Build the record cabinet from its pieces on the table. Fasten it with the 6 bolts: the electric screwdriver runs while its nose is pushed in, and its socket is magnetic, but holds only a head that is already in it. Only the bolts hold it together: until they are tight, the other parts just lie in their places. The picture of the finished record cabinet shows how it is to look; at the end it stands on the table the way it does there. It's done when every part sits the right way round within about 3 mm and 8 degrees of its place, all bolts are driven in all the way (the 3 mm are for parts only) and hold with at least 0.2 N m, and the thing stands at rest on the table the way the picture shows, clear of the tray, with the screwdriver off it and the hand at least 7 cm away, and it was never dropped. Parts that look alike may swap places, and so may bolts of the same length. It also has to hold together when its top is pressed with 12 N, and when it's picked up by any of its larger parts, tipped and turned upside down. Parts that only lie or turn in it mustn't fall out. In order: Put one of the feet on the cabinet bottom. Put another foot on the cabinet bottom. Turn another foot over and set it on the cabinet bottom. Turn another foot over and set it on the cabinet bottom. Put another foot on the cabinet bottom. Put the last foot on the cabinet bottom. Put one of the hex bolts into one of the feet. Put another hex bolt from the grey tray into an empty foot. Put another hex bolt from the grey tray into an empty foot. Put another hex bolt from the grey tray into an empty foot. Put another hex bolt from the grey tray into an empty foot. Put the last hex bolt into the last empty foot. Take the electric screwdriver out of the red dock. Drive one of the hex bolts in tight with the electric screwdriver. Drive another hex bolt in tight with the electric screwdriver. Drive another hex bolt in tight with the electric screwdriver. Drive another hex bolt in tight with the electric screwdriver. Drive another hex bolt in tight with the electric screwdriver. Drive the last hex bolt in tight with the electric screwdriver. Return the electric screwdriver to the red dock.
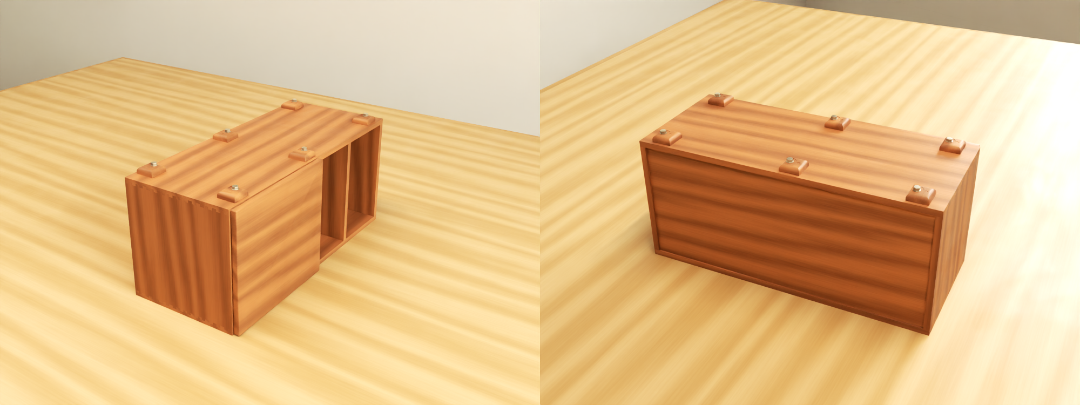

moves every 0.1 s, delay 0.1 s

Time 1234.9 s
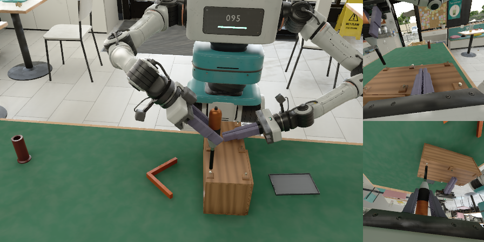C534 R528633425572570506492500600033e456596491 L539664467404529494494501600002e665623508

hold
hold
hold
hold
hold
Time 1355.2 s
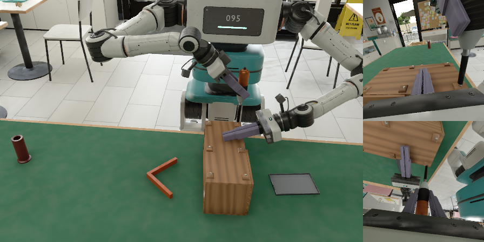C534 R557636490572569506492500600033e437601503 L539664467404529494494501600002e665623508

R499503500
R499504499
R500505499
R499506499
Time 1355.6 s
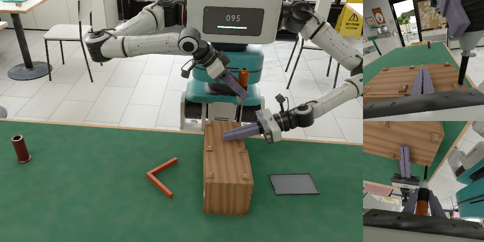C534 R556636490572569506492500600033e437601504 L539664467404529494494501600002e665623508

R499506499
R498506499
R498505499
R498506499
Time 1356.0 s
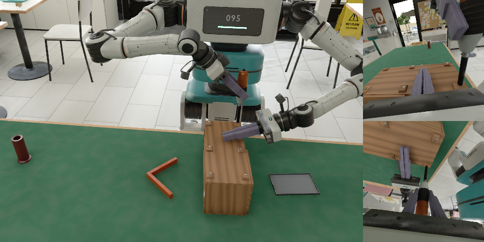C534 R556637490572569506492500600033e437602504 L539664467404529494494501600002e665623508

R498506499
R498506499
hold
hold
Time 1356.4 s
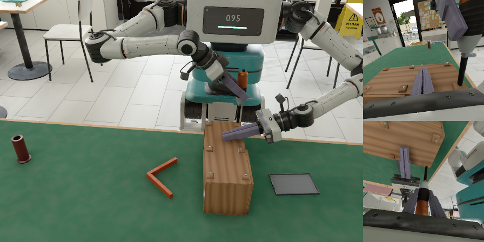C534 R556637490573568506492500600033e436602505 L539664467404529494494501600002e665623508

hold
hold
hold
hold
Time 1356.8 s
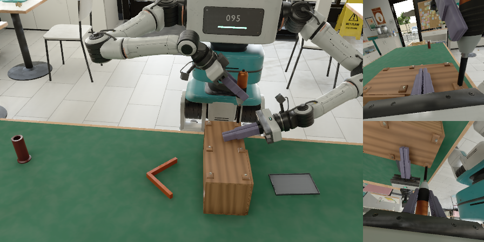C534 R556637490573568506492500600033e436602505 L539664467404529494494501600002e665623508

hold
hold
R498506499
R498508499
